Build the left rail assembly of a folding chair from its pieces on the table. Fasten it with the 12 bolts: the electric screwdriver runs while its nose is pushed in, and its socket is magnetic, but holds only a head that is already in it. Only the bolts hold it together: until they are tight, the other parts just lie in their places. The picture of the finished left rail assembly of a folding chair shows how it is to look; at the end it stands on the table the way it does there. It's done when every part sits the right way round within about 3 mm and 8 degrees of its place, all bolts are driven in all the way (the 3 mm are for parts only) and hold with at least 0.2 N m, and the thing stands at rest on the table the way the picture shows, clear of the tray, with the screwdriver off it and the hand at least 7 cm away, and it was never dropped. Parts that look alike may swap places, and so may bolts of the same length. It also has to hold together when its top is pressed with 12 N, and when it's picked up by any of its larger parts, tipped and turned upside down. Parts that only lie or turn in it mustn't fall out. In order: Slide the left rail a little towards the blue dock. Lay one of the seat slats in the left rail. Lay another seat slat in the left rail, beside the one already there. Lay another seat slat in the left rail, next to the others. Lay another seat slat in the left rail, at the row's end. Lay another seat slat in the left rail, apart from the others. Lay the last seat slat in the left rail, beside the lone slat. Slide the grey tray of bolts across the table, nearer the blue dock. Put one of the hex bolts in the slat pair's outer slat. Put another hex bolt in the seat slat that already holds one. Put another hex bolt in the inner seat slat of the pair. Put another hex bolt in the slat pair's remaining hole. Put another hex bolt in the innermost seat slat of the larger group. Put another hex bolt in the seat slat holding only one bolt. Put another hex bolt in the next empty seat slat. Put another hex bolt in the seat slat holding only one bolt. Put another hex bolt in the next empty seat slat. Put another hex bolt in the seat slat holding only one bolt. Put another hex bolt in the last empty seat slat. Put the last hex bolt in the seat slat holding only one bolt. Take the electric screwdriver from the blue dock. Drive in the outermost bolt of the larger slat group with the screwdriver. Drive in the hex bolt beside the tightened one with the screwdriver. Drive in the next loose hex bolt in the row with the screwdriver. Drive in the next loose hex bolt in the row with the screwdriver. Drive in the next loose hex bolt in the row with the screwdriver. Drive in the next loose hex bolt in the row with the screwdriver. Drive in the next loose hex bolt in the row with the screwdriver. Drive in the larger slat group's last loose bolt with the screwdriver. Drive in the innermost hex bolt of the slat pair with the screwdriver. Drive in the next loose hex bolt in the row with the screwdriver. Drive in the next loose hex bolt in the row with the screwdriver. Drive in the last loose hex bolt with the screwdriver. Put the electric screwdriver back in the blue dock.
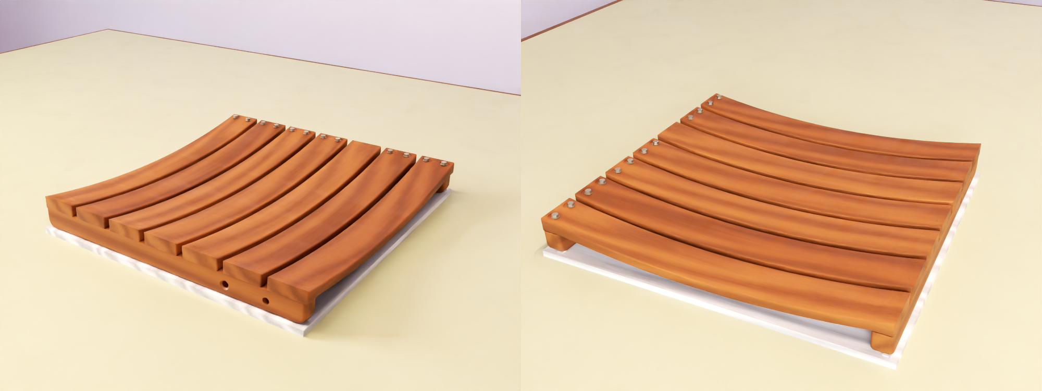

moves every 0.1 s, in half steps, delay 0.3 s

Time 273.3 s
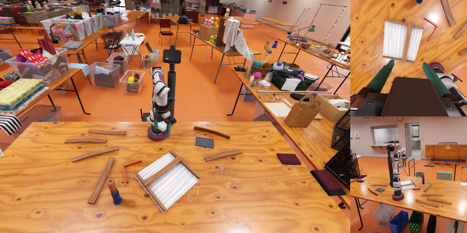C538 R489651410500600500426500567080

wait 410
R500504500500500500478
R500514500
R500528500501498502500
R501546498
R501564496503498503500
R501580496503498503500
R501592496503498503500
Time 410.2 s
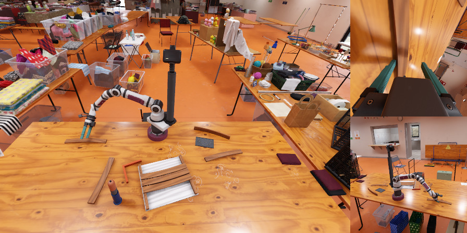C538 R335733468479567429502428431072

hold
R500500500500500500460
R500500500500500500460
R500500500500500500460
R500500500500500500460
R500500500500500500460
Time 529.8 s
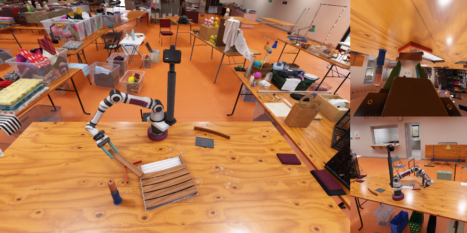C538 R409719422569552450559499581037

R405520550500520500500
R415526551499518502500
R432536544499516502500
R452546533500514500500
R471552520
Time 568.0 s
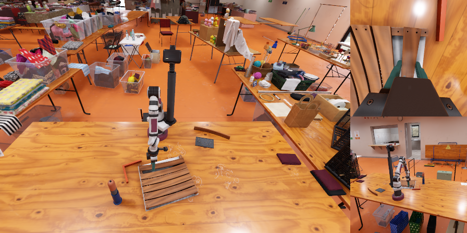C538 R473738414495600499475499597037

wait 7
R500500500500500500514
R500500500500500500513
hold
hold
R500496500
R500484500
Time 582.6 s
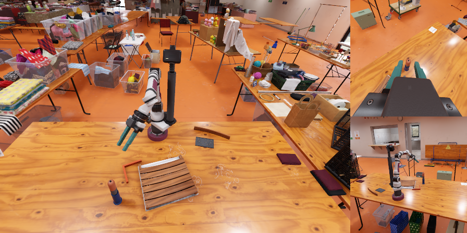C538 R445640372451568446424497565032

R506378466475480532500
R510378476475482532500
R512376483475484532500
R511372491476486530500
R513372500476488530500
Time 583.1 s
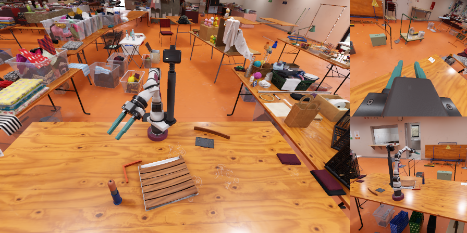C538 R445608361449541425415487551032

R514372510477492528500
R515374519477492527500
R512378529475494526500
R509382538475496526500
R508386549477498522500
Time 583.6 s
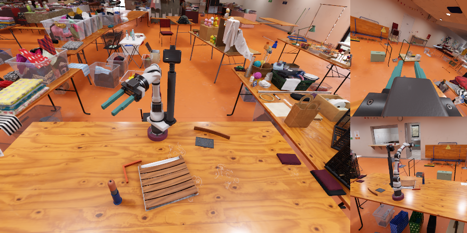C538 R448576359451512414415474545032

R508386557477498520500
R508388563477498520500
R508392569477500522500
R507398571477502520500
R506400577478502518500
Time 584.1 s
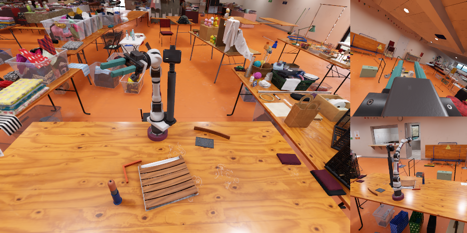C538 R450546370454485412419466548032

R506404581478502518500
R510408585478504518500
R510412589478504518500
R507414592478504516500
R509418595478504516500
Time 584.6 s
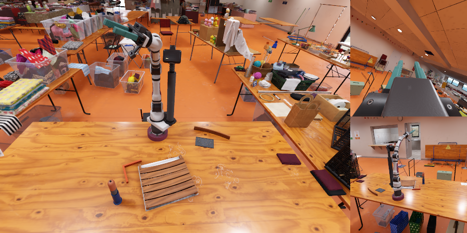C538 R452520390458461418426463556032

R511422595478504516500
R510428591481504515500
R510438583481504513500
R510452564484502510500
R507466544489500507500
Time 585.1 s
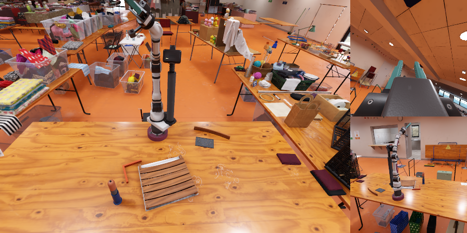C538 R455498414462441429434463565032

R504482526494500505500
hold
R501498502498500501500
hold
hold
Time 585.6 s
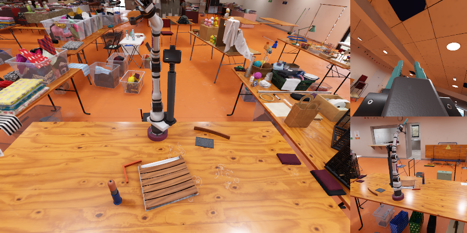C538 R457487429466431436438466570032

hold
R500498500
R505494510498498501500
R514490521495494503500
R534482533493486504500
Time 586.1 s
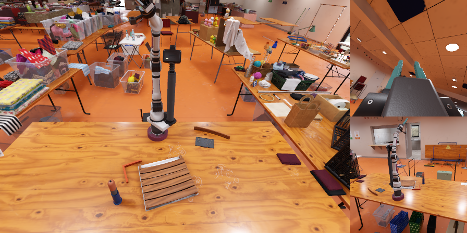C538 R457487430467430437438466571032

R555474538491476503500
R580474539491462503500
R600480535493452504500
R613488533493442504500
R622494531495436503500
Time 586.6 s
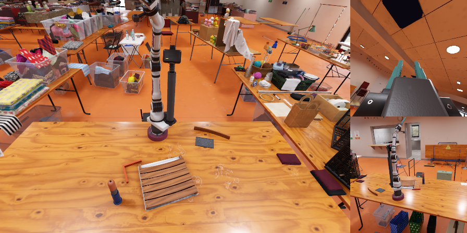C538 R463483436474426438432468566032

R626500539498434501500
R623502548499434502500
R617502561499432504500
R609502573499432504500
R597502586498432501500
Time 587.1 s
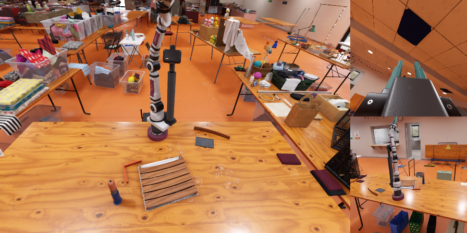C538 R492480444506423436408471527032

R585500597498434501500
R576500607497436503500
R572502612496436505500
R570510611496442507500
R571516610495450509500
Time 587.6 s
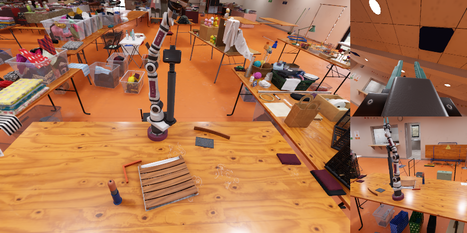C538 R520480466543423453411471466032

R576526601492462512500
R583536592491474516500
R591544580488484517500
R594550569486492519500
R595556558485498521500
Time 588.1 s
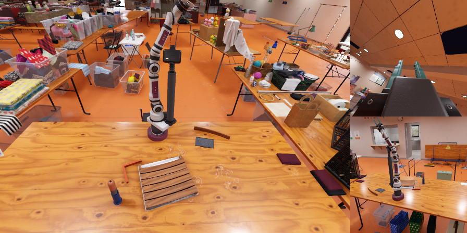C538 R539484493564426478435463434032

R593560551485502523500
R592564547483504522500
R593566543483506520500
R593572539483506520500
R587576537483506522500
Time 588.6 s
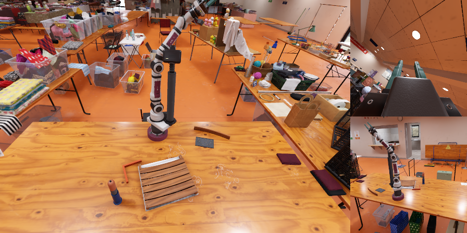C538 R561496508575435488444447436032

R582578533483506522500
R584584534483506520500
R580586533483506520500
R579588535483506522500
R575588534481506521500
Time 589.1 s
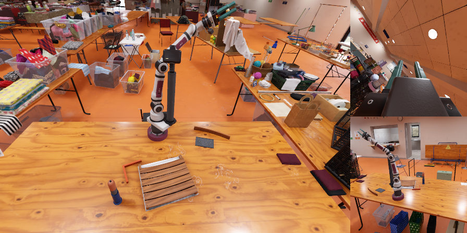C538 R584515518586449492453429449032

R572590530482506519500
R569594527482506519500
R568600525481506521500
R564602524481504521500
R558602522481504521500
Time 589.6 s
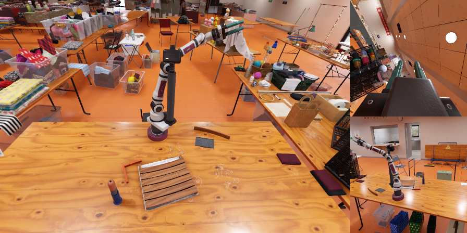C538 R606540527593465494465413466032

R554602521481504521500
R552606520479504521500
R549608519479504521500
R543608515479504521500
R538614512479504521500
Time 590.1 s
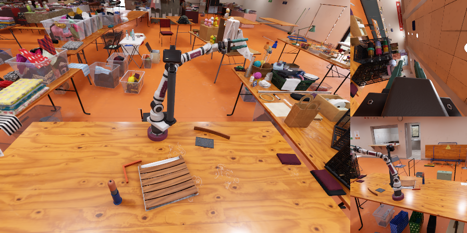C538 R621564533598480495479404481032

R534618506477502522500
R527618502475502522500
R521620498474502523500
R512622493472502523500
R502622488468502524500
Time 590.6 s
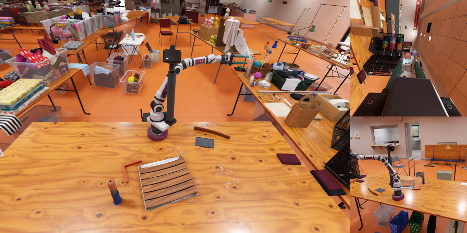C538 R633596536600499494499400504032

R493622483465502525500
R487622479465500525500
R480620475463498526500
R471618472463498526500
R465616470463498526500
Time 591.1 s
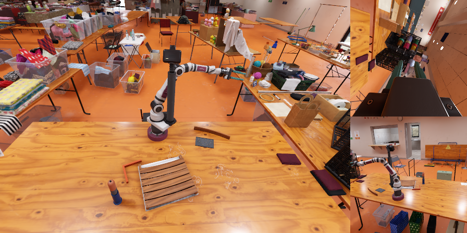C538 R634625534598515491517406529032

R461614469465496527500
R457608468465494527500
R454606465465494527500
R448604463464492529500
R444602464466492529500
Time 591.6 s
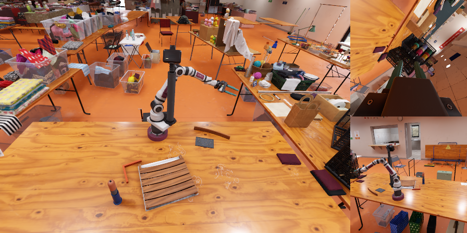C538 R627655527593532485535427559032

R436598462466490529500
R432594462467488527500
R426588461468488528500
R424586460470488530500
R428584463472488529500
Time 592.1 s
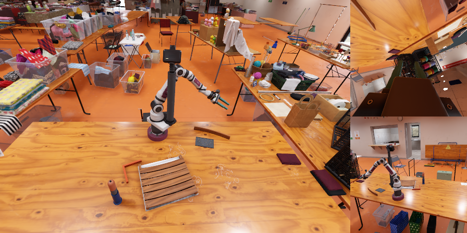C538 R613682518585548479543459581032

R434584469476488524500
R449586474482492518500
R466590481488494513500
R482584490493498508500
R491574495
